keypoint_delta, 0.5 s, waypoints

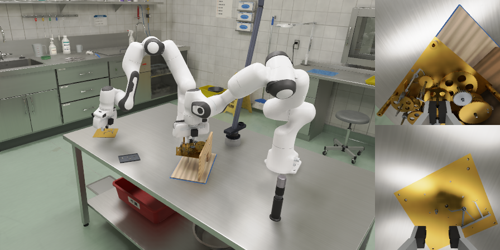R -521 810 1847, -15 99 8, 42 -1 91, 31. L 37 713 1486, -2 100 -1, 91 2 41, 2. Camera 858, 1 39 92, 100 -3 0

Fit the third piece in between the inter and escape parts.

R500500500 L503497500488501503503500497
